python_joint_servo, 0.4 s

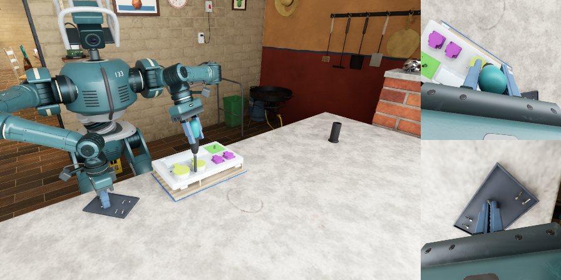R joints 96 33 -113 97 -87 70 151, 465 -138 15, 0 0 -100, -100 -3 0, 2. L joints 98 34 -85 94 -103 95 -101, 545 161 195, 33 12 -94, 35 -94 1, 34. Torso joints 288. Base. Camera 1163 -209 530, -74 51 -43, 57 82 -1
right.servo_j([1.679, 0.572, -1.971, 1.699, -1.516, 1.223, 2.639])
right.gripper.move(0.002)
left.servo_j([1.712, 0.592, -1.492, 1.637, -1.794, 1.651, -1.761])
left.gripper.move(0.034)
torso.move(0.288)
base.move(0.000, 0.000, 0.000)

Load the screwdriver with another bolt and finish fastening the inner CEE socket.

right.servo_j([1.676, 0.570, -1.972, 1.695, -1.517, 1.221, 2.637])
right.gripper.move(0.000)
left.servo_j([1.706, 0.591, -1.498, 1.632, -1.796, 1.649, -1.767])
left.gripper.move(0.000)
